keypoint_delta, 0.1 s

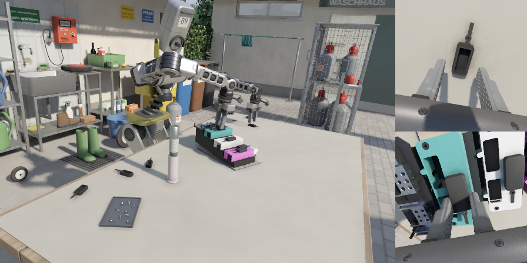R 132 384 1249, -10 99 5, 57 10 -81, 25. L 400 486 1737, 0 100 1, -70 1 -71, 45. Base. Camera 526, 2 32 95, 100 -7 0

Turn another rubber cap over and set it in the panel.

R503505499502500493490500510 L493513506500500499500500499 B500500500
